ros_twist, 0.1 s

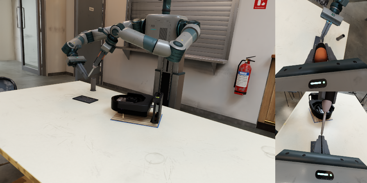R 646 -201 164, 0 77 -64, 100 -1 0, 2. L 646 -104 273, -1 -61 -79, -84 -43 34, 35. Base. Camera 1597 917 475, -78 -57 -26, -60 79 8

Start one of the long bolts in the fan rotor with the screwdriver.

right_twist: {linear: {x: 0.000, y: 0.000, z: 0.000}, angular: {x: 0.00, y: 0.00, z: 0.00}}
right_gripper: {position: 0.000}
left_twist: {linear: {x: -0.010, y: -0.004, z: -0.010}, angular: {x: 0.00, y: 0.00, z: 0.00}}
left_gripper: {position: 0.025}
cmd_vel: {linear: {x: 0.000, y: 0.000}, angular: {z: 0.00}}
